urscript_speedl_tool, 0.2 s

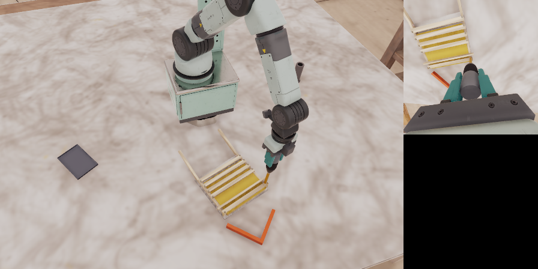R 238 815 546, -1 100 0, 83 1 55, 36. Camera 1010, 0 78 62, 100 0 0

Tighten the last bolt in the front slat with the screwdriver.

speedl(in_tool([0.002, -0.001, -0.009, 0.00, 0.00, 0.00]), a=5)
rq_move(254)
